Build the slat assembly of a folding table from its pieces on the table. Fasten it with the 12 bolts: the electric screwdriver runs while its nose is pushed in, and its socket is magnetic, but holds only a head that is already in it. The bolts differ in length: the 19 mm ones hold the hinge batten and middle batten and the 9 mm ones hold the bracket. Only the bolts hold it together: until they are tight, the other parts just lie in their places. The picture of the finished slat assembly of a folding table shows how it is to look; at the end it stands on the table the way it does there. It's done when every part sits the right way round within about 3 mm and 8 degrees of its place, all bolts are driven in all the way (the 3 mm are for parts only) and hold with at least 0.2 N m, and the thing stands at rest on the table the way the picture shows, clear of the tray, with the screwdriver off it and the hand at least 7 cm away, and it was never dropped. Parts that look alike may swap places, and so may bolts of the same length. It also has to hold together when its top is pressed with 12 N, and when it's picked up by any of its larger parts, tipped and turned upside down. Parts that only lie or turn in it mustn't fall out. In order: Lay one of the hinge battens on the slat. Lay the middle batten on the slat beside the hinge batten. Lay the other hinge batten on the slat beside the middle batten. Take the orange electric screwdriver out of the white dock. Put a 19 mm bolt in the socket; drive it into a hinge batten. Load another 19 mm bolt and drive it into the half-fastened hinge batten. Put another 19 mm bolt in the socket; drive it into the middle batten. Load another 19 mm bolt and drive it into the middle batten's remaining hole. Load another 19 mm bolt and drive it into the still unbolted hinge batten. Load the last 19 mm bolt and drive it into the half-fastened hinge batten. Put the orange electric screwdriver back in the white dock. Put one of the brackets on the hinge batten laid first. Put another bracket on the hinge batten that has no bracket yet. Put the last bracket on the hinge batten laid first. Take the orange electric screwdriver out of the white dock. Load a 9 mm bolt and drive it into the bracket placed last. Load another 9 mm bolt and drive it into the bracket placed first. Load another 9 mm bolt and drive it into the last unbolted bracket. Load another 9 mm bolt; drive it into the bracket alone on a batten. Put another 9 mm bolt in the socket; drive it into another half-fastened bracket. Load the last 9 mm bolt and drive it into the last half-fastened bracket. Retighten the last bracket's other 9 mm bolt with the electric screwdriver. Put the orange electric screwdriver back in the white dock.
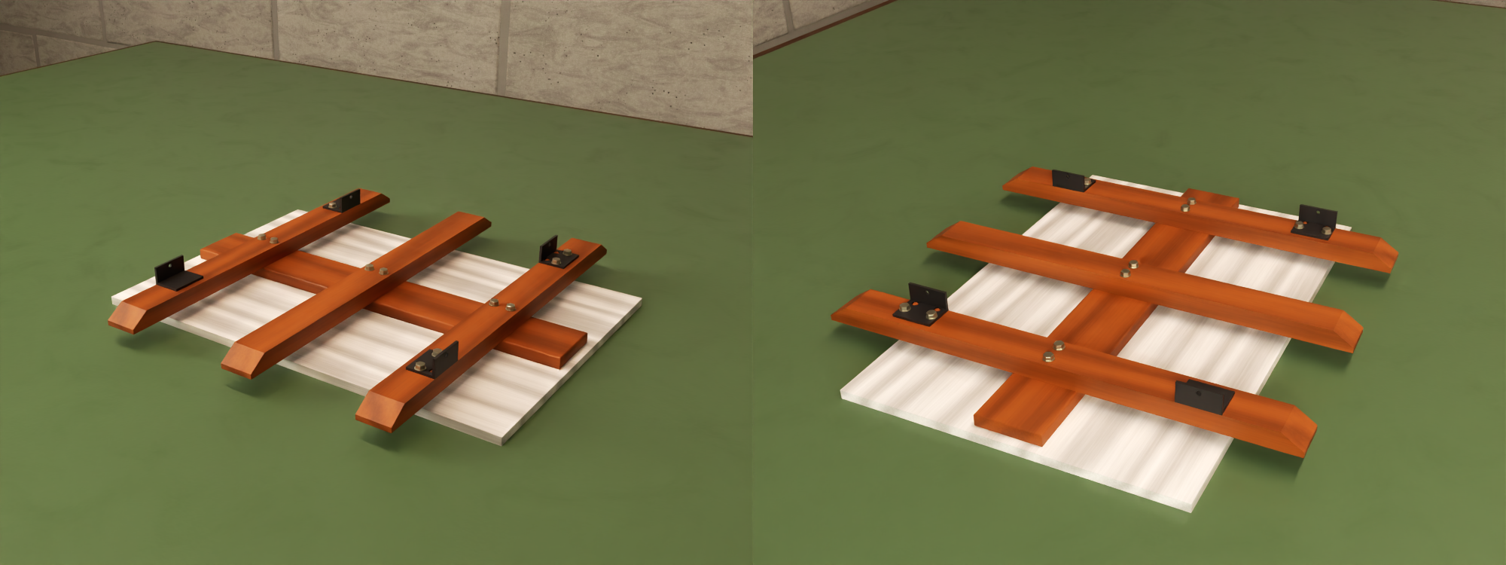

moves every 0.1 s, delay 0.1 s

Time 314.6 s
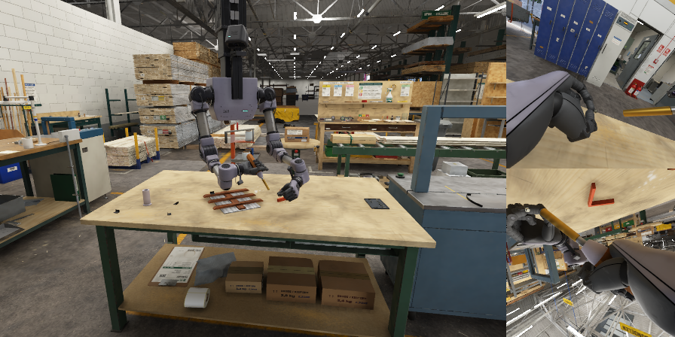C515 R516584603589455493531550581000t536562603i521537569m505535569r489531565l475529562e433581658 L527623586413543475477511597000t516459607i521448609m505456567r488459560l473461554e533580692

Rr499510488 L490493505
hold
hold
hold
hold
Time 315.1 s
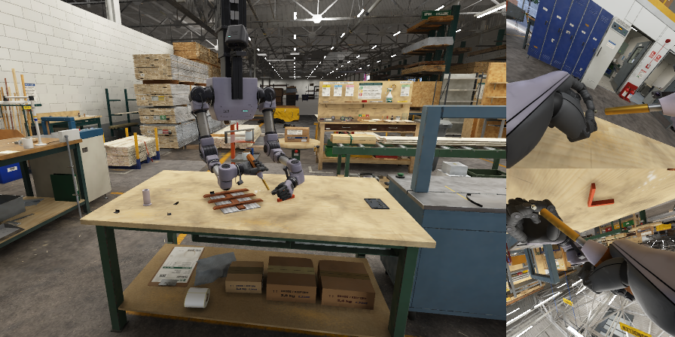C515 R516584603589455493531550581000t536562603i521537569m505535569r489531565l475529562e433581658 L522620587411539475478513597000t516459607i521448609m505456567r488459560l473461554e530581694

hold
hold
hold
hold
hold
hold
Rl498509487
Rr499509487
Ri501507488
hold
hold
hold
hold
Rl498509486
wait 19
Rr499509486
hold
hold
Li500504497
R500499499501501500500 L499500500499500501500
R499498496505506497500 L497498500491502502500
R498498493508512493500 L495496501482503502500
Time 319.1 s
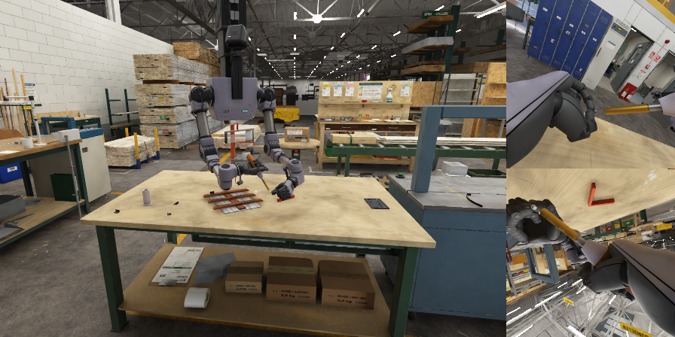C515 R516584603588454492533549581000t536562603i521537569m505535569r489531565l475529562e433581658 L521620587411538475479514597000t516459607i521448609m505456567r488459560l473461554e530581694

R498499495507511494500 L494495502477503502500
L493495503476503503500
R500499498 L496495501483502502500
hold
hold
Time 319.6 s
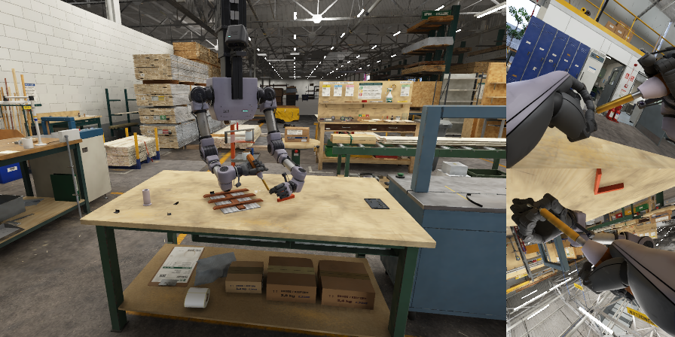C515 R516583600583449478545540580000t536562603i521537569m505535569r489531565l475529562e433582663 L519617587409526468482545587000t516459607i521448609m505456567r488459560l473461554e536579690

hold
hold
Rr499509487
Lt502497499
hold
hold
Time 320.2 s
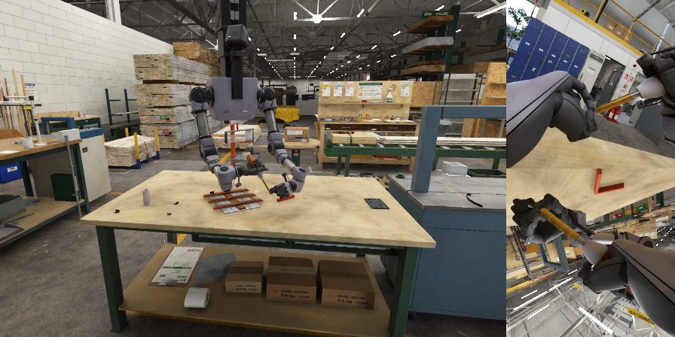C515 R516583600583449478545540580000t536562603i521537569m505535569r489531565l475529562e433582663 L518618588409526468482545588000t516459607i521448609m505456567r488459560l473461554e536579690

hold
hold
hold
L499499499
hold
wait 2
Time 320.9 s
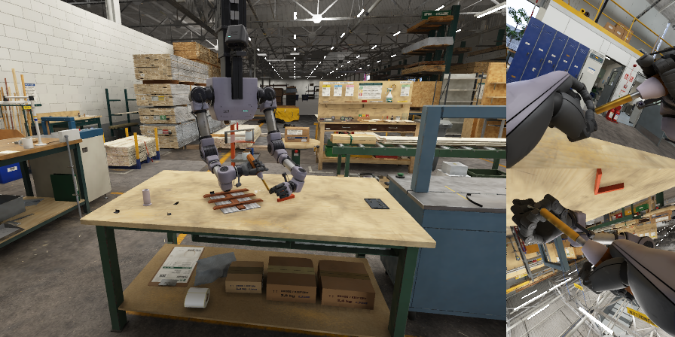C515 R516583600583449478545540580000t536562603i521537569m505535569r489531565l475529562e433582663 L518617587409526468482545588000t516459607i521448609m505456567r488459560l473461554e536579690

L500499499
L500499499503499502500
L499499500509497504500t501497499
L498501502514495506500
L498501503515494507500
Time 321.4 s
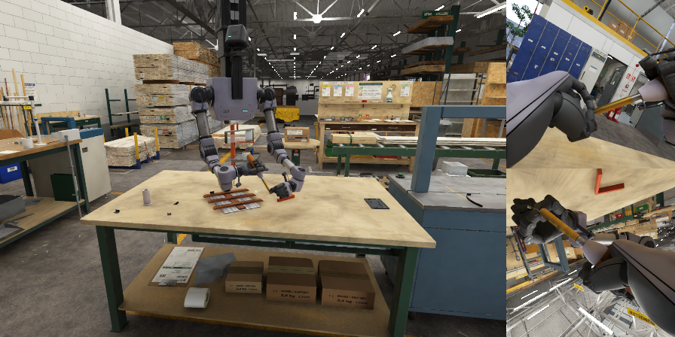C515 R516583600583449479545541580000t536562603i521537569m505535569r489531565l475529562e433582663 L518617587409525468480539590000t516459607i521448609m505456567r488459560l473461554e534579691

L499501502513494506500
L500500501507497503500
L500501500
L501502499
L502502498
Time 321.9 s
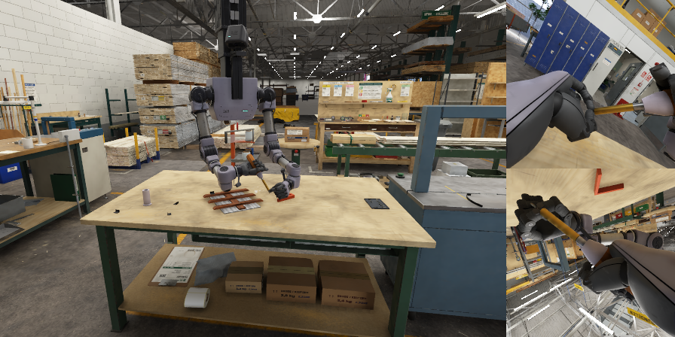C515 R516583600584450478545540580000t536562603i521537569m505535569r489531565l475529562e433582663 L518618588409524466471522593000t516459607i521448609m505456567r488459560l473461554e529582697

hold
Rr499510488
L500500500
hold
Rl498509485
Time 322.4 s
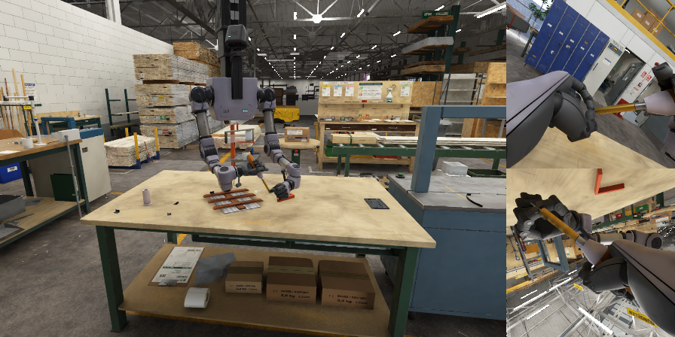C515 R516583600583449479545541580000t536562603i521537569m505535569r489531565l475529562e433582663 L518618588409524466471522593000t516459608i521448609m505456567r488459560l473461554e530582696

R500499500
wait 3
Rm501511490
Rl498509486
hold
hold
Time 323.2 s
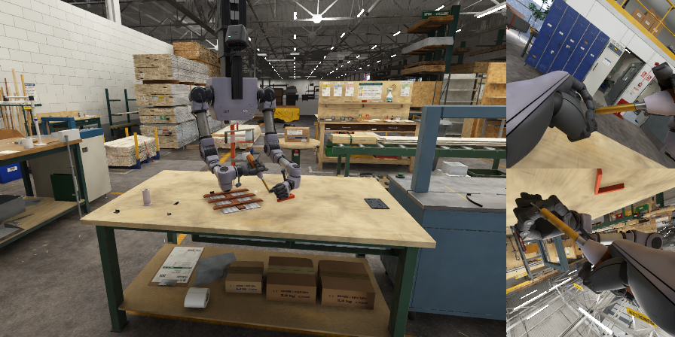C515 R515583600583449479545540580000t536562603i521537569m505536569r489531565l475529562e433582663 L518618588409524466471522593000t516459608i521448609m505456567r488459560l473461554e530582697

hold
Ri501507487
hold
Rm501510489r499509487
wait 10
Rm501510488
hold
hold
hold
hold
hold
hold
Li500503498
hold
hold
hold
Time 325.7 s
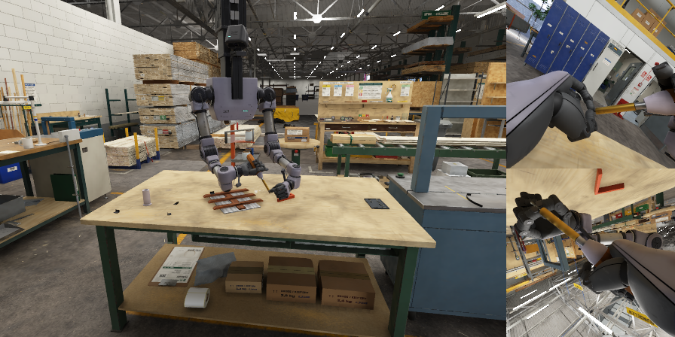C515 R516583600583449479545540580000t536562603i521537569m505535569r489531565l475529562e433582663 L518618588409524466471522593000t516459608i521448609m505456567r488459560l473461554e530582696

hold
Lt501498499
Lt500499500i500501500
Lt500501500i500499500
hold
Lt500501500i500499500
Lt500501500i500498500
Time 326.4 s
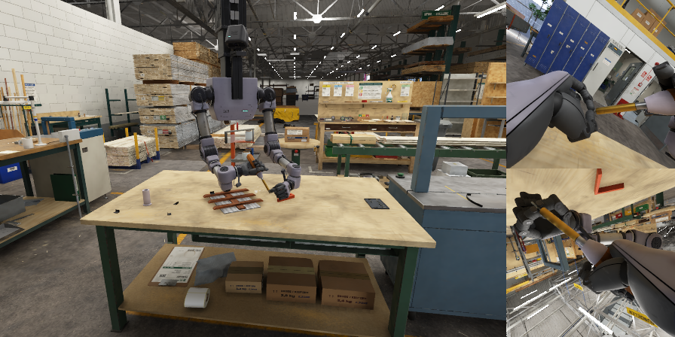C515 R515583600583449479545540580000t536562603i521537569m505535569r489531565l475529562e433582663 L518618588409524466471522593000t516461608i521448609m505456567r488459560l473461554e530582696

Lt500503500i500497500
Rm501510489 Lt500504500i500496500
Li500496500m500500502r500500502l500501502
Lm500500504r500501504l500501504
R500498500 L501500500t500501500m500500505r500501505l500501504
R496491505 L511500502501499500500i500499501m500500504l500500503
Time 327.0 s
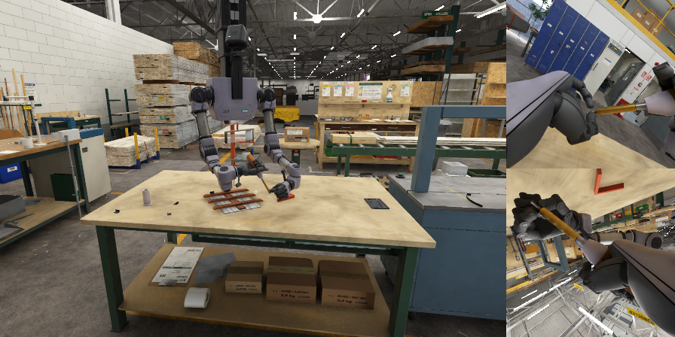C515 R515583600583449478545540580000t536562603i521537569m505535569r489531565l475529562e433582663 L518618588409524466471522593000t516464608i522443609m505456569r489459562l473462556e530582696

R490485511501500501500i501507488 L524500506502499498500m500500503r500500502l500500502
R481492517507501506500 L537494512503498496500r500500501
R474506520513503512500 L544487518505497493500
R470519520518504516500 L546484523506496492500
R470525518520504518500 L545484525506496492500
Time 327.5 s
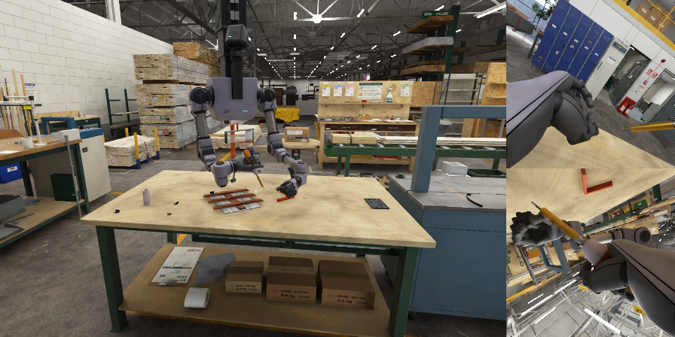C515 R509581606587458473543537582000t536562603i521537569m505535569r489531565l475529562e426584672 L532616592411530465470520593001t516465608i522442610m505456574r489460566l473462559e537582702

R472528517520505519500l498510487 L545484523506496492500
R474529516520505519500 L545484521506496492500
R476531516519504518500 L544485521506496492500
R478533515518504516500 L544486521506496492500
R486532510512503511500 L544485521506496492500
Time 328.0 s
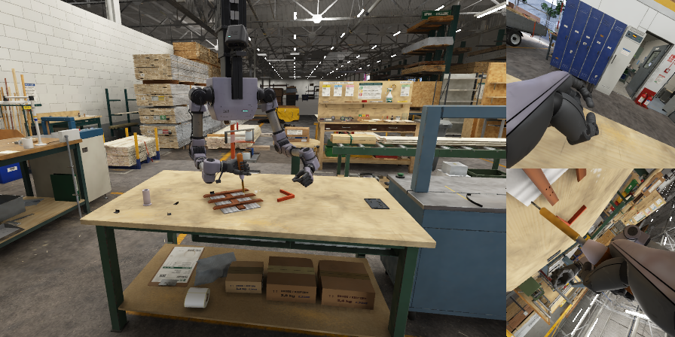C515 R493599615591504458541519589000t536562603i521537569m505535569r489531565l475529562e409584685 L557608605421548463465513593001t516465608i522442610m505456574r489460566l473462559e554579720

R494529505 L546485523506496492500
R500518501 L546484524506496492500
L546484525506496492500
L545485523506496492500
L544486520506496492500
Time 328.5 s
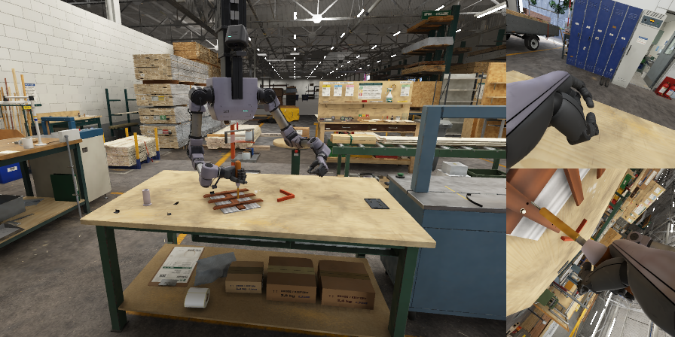C515 R491609617589512457542515590000t536562603i521537569m505535569r489531565l475529562e408584686 L579601617430562464460509591001t516465608i522442610m505456574r489460566l473462559e569570731

L543485520506497492500
L542484521507496492500
L544484522507496491500
L546485522506496491500
L547485522506496492500
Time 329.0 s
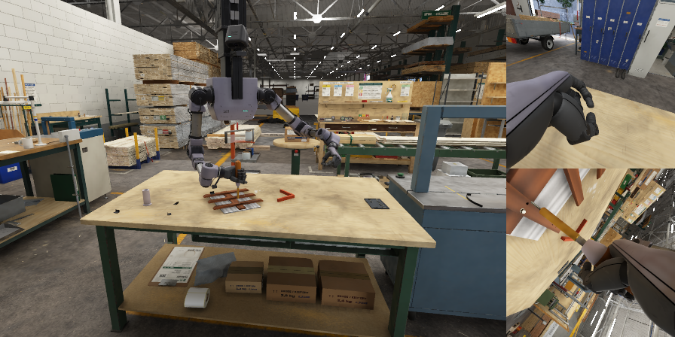C515 R491609617589513457541515590000t536562603i521537569m505535569r489531565l475529562e408584686 L601594628442575467455504589001t516465608i522442610m505456574r489460566l473462559e585552741

L546485523506496492500
L544484522506496492500
L545482523507496492500
L547482523507496492500
L548484522507496491500
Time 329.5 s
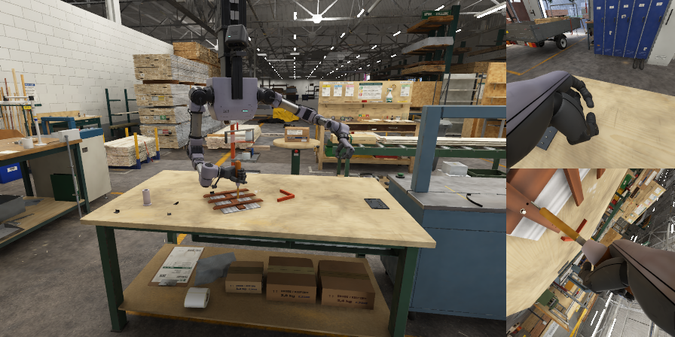C515 R491609617589513457542516590000t536562603i521537569m505535569r489531565l475529562e408584686 L625586640456585472449501586001t516465608i522442610m505456574r489460566l473462559e597529746

L546487520506496491500
L544488519506496492500
L545487520506497492500
L546486521507497491500
L546486522507496491500
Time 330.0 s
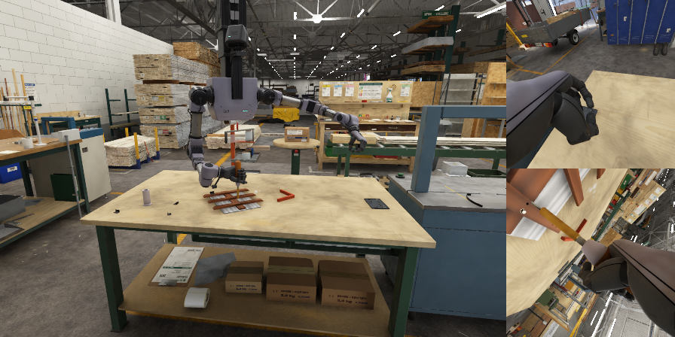C515 R491609617589513456542516590000t536562603i521537569m505535569r489531565l475529562e408584686 L649579651470593480444500583001t516465608i522442610m505456574r489460566l473462559e601517745

L544488522507496491500
L543488523506496491500
L541487522506496492500
L544485523507495491500
L545485523507496491500
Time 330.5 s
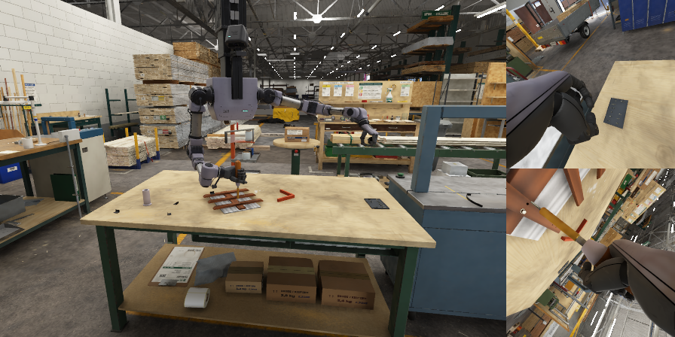C515 R491609617589513456542516590000t536562603i521537569m505535569r489531565l475529562e408584686 L672572664486598490438499579001t516465608i522442610m505456574r489460566l473462559e602521740

L547488523507496491500
L545493520506496492500
L529508512504497495500
L512522504503499497500
L502522500
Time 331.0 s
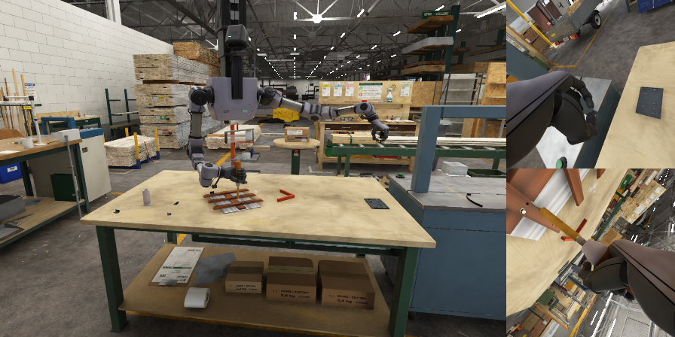C515 R491609617589513456542516590000t536562603i521537569m505535569r489531565l475529562e408584686 L694570675499600499433500574001t516465608i522442610m505456574r489460566l473462559e603527720

hold
hold
hold
hold
L499500500
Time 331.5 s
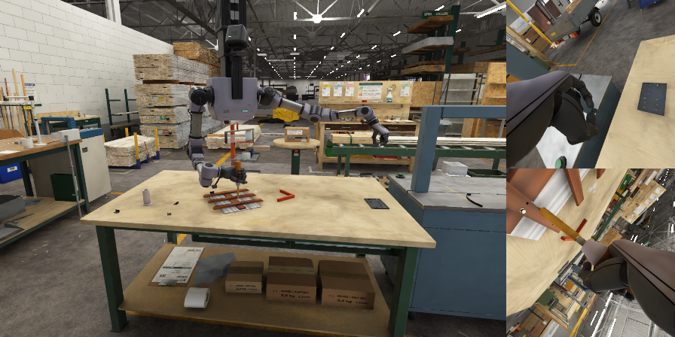C515 R491609617589513456542516590000t536562603i521537569m505535569r489531565l475529562e408584686 L695574675500600500433500574001t516465608i522442610m505456574r489460566l473462559e602528719

Rm501510490
L500500500
hold
hold
hold
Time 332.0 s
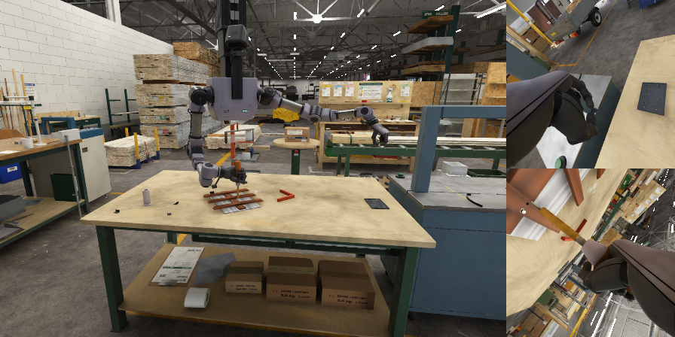C515 R491609617589513456542516590000t536562603i521537569m505536569r489531565l475529562e408584686 L694574675500600500433500574001t516465608i522442610m505456574r489460566l473462559e602528719

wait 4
Rm501510489
hold
R501500499
R502499497
R503499495
hold
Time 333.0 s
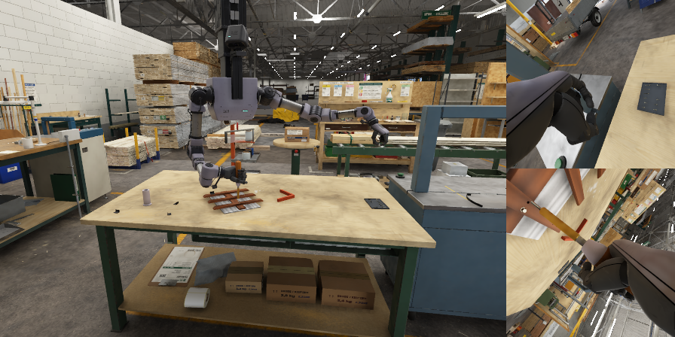C515 R491609616589513456542516590000t536562603i521537569m505536569r489531565l475529562e408584685 L694574675500600500433500574001t516465608i522442610m505456574r489460566l473462559e602528719

hold
hold
hold
hold
hold
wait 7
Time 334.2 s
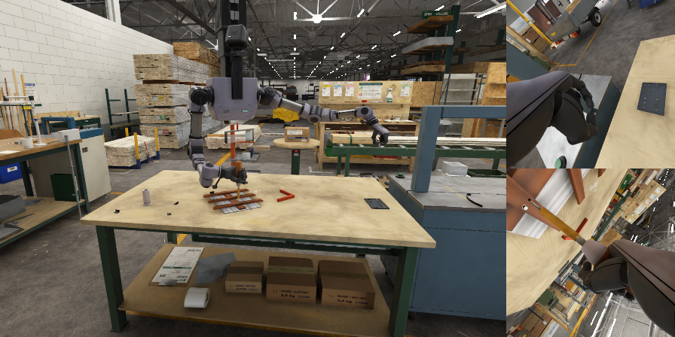C515 R492609616589513456542516590000t536562603i521537569m505536569r489531565l475529562e409584685 L694574675500600500433500574001t516465608i522442610m505456574r489460566l473462559e602528719

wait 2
R501501500m501510488
R502502499
R502503499
R501503499
R500503500
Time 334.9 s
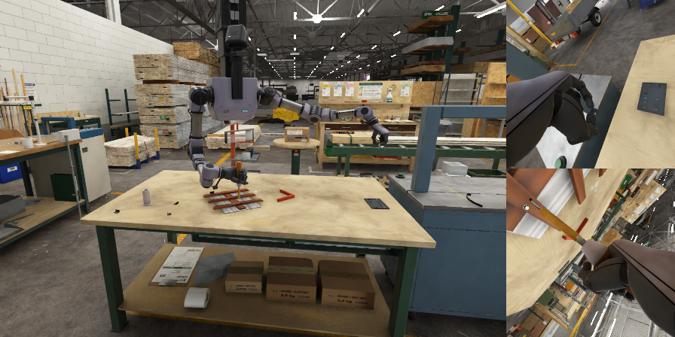C515 R492610616589513456542516590000t536562603i521537569m505535569r489531565l475529562e409584684 L694574675500600500433500574001t516465608i522442610m505456574r489460566l473462559e602528719

R500499500
R500499500
hold
hold
hold
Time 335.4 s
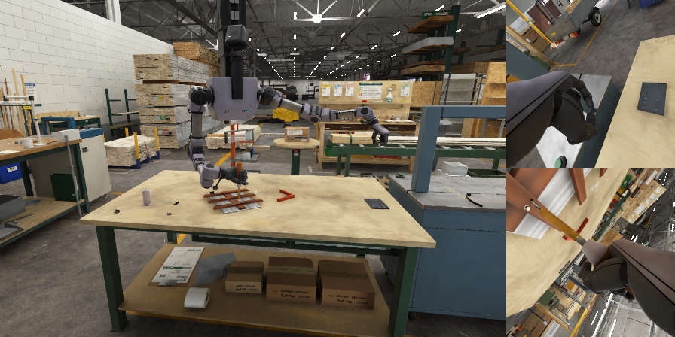C515 R492610616589513456542516590000t536562603i521537569m505535569r489531565l475529562e409584684 L694574675500600500433500574001t516465608i522442610m505456574r489460566l473462559e602528719

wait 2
Ri501508489
hold
Rm501510489
Rt499503499
hold
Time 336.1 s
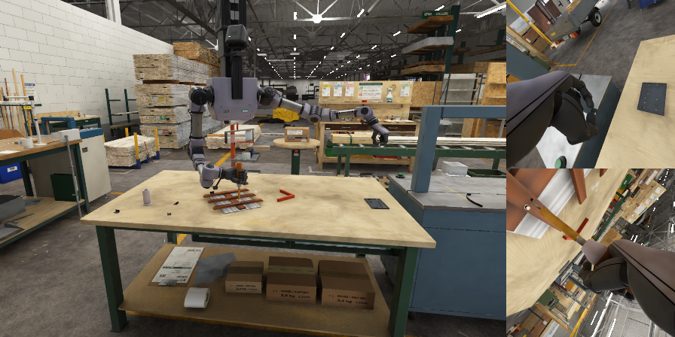C515 R492610615589513456542516590000t535563603i521537569m505535569r489531565l475529562e409584684 L694574675500600500433500574001t516465608i522442610m505456574r489460566l473462559e602528719

hold
hold
Ri500507488
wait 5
R500500500
R500501500
hold
R499501500l498509487
hold
Ri500507487
R499500501
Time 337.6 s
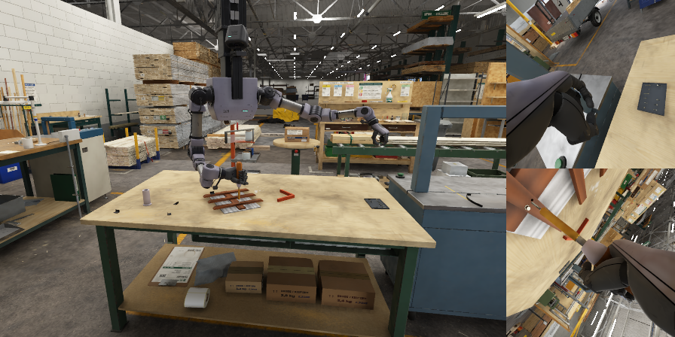C515 R492610615589513456542515590000t535563604i521537569m505535569r489531565l475529562e409584684 L694574675500600500433500574001t516465608i522442610m505456574r489460566l473462559e602528719

Rr500509487
R498500501
hold
R499500501
R499500501
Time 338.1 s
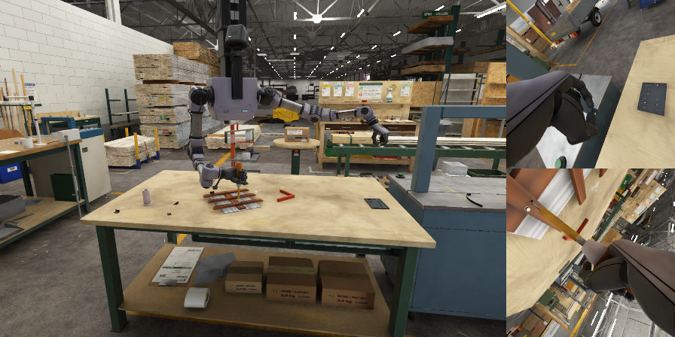C515 R492610616589513456542515590000t535563604i521537569m505535569r489531565l475529562e409584684 L694574675500600500433500574001t516465608i522442610m505456574r489460566l473462559e602528719

hold
hold
R499499499
hold
R501500500
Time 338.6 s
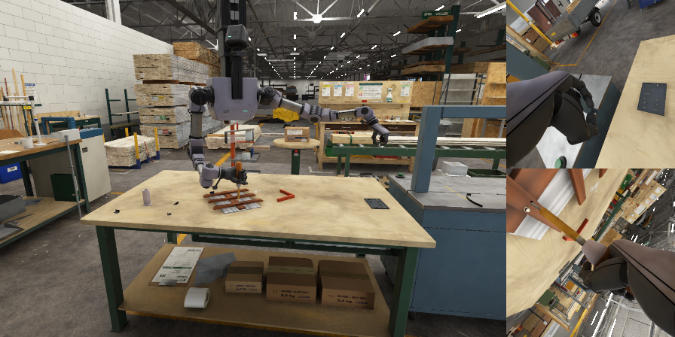C515 R492610616589513456542515590000t535563604i521537569m505535569r489531565l475529562e409584685 L694574675500600500433500574001t516465608i522442610m505456574r489460566l473462559e602528719

hold
hold
R500499500
R499500500
hold
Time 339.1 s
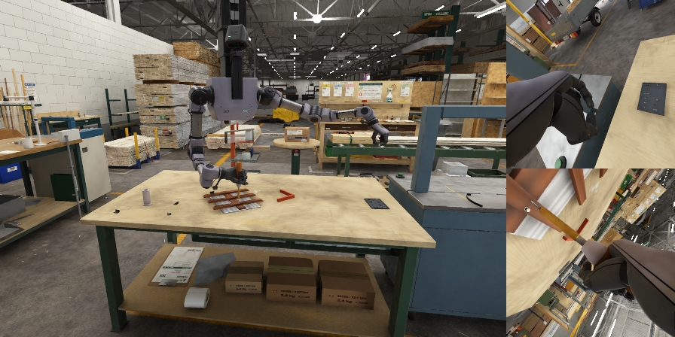C515 R492610616589513456542516590000t535563604i521537569m505535569r489531565l475529562e409584685 L694574675500600500433500574001t516465608i522442610m505456574r489460566l473462559e602528719

R500501499
hold
hold
R500500500
R500501500
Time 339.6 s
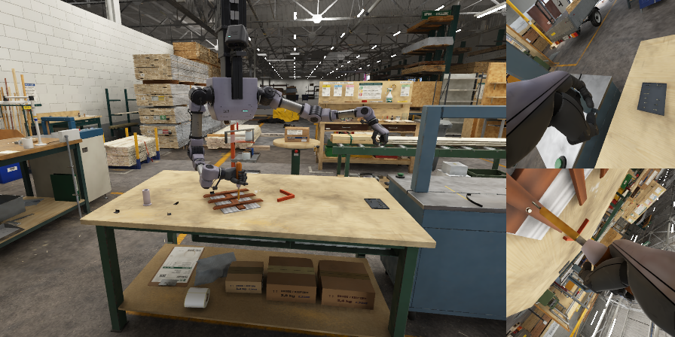C515 R492611616589513456542515590000t535563604i521537569m505535569r489531565l475529562e409584684 L694574675500600500433500574001t516465608i522442610m505456574r489460566l473462559e602528719

Rm501510489
Rm501510489
Rm501510489
Rm501510489
Rm501510489
Rm501510489
Rm501510489
Ri500507487m501510489
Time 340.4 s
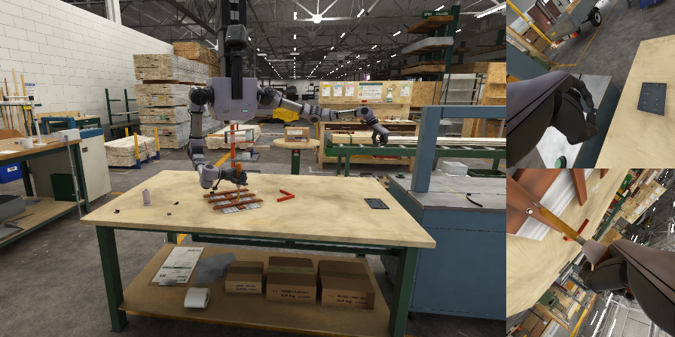C515 R492611616589513456542515590000t535563604i521537569m505535569r489531565l475529562e409584684 L694574675500600500433500574001t516465608i522442610m505456574r489460566l473462559e602528719

Rm501510489
Rm501510489
Rm501510489
Rm501510489
Ri500507487m501510489
Ri500507487m501510489r500510488
Ri500507487m501510489r500510488
Ri500507487m501510489r500510488
R500501500i500507487m501510489r500509488
R500503500i500507487m501510489
R500505500i500507487m501510489
R500505500i500507487m501510489
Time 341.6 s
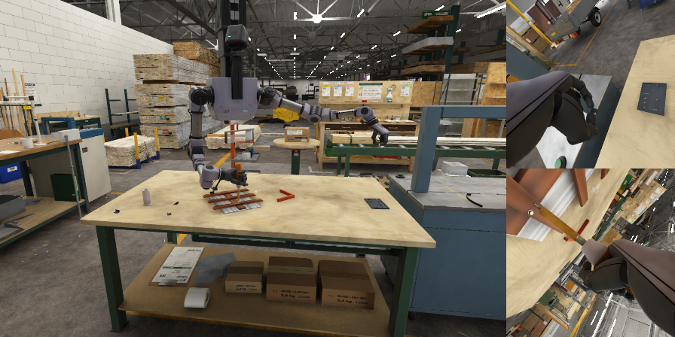C515 R492612616589513456542515590000t535563604i521537569m505535569r489531565l475529562e409584684 L694574675500600500433500574001t516465608i522442610m505456574r489460566l473462559e602528719

R500505500i500507487m501510489
R500505500i500507487m501510489
R500505500i500507487m501510489
R500505500i500507487m501510489
Ri500507487m501510489
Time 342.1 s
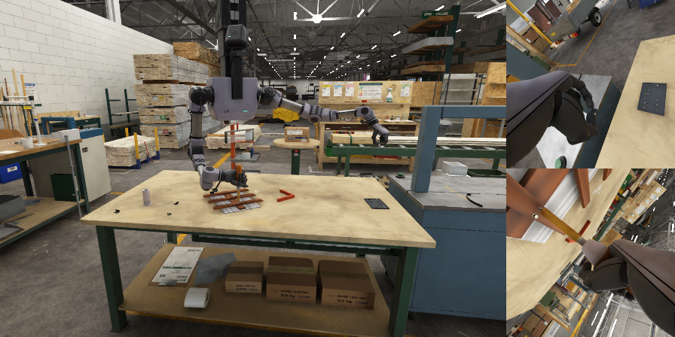C515 R492614616589513456542515590000t535563604i521537569m505535569r489531565l475529562e410584684 L694574675500600500433500574001t516465608i522442610m505456574r489460566l473462559e602528719

Ri500507487m501510489
Ri500507487m501510489
R499503501i500507487m501510489
Ri500507487m501510489
R499504501i500507487m501510489
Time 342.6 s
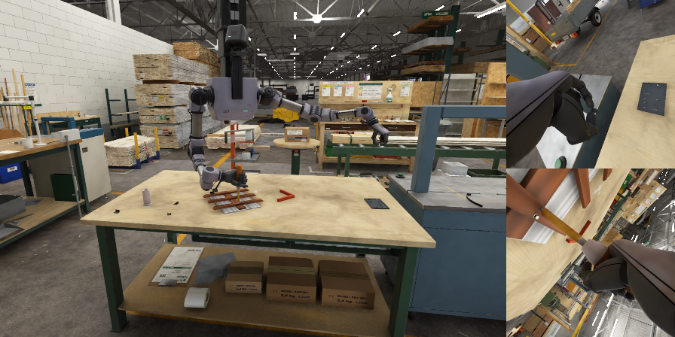C515 R492615616589514456542515590000t535563604i521537569m505535569r489531565l475529562e410584684 L694574675500600500433500574001t516465608i522442610m505456574r489460566l473462559e602528719

Ri500507487m501510489r500509487
Ri500507487m501510489r500509487
Ri500507487m501510489r500509487
Ri500507487m501510489
R499504501i500507487m501510489
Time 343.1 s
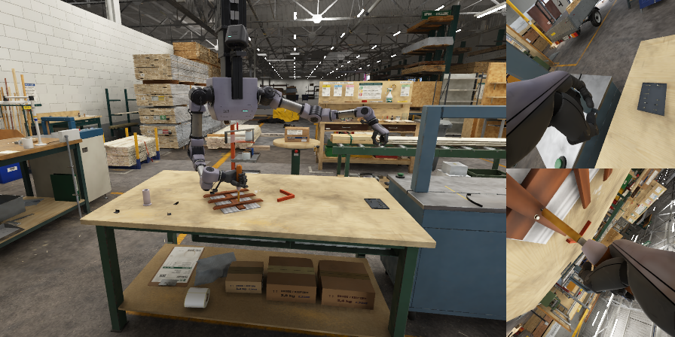C515 R492615616589514456542515590000t535563604i521537569m505535569r489531565l475529562e410584684 L694574675500600500433500574001t516465608i522442610m505456574r489460566l473462559e602528719

Ri500507487m501510489r500509488
Ri500507487m501510489
Ri500507487m501510489
Ri500507487m501510489
R499504501i500507487m501510489
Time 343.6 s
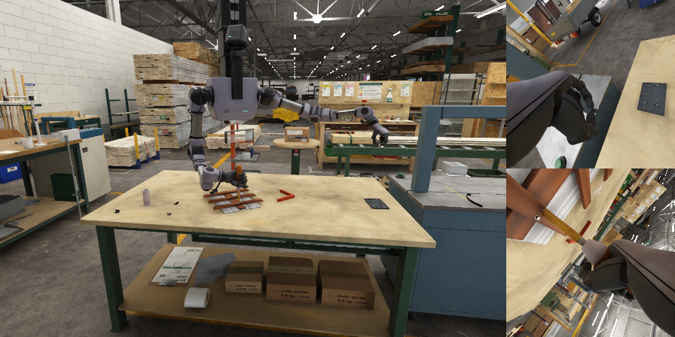C515 R492615616589514456542515590000t535563604i521537569m505535569r489531565l475529562e410584684 L694574675500600500433500574001t516465608i522442610m505456574r489460566l473462559e602528719

Ri500507487
Ri500507487
Ri500507487
R499504501i500507487
Ri500507487
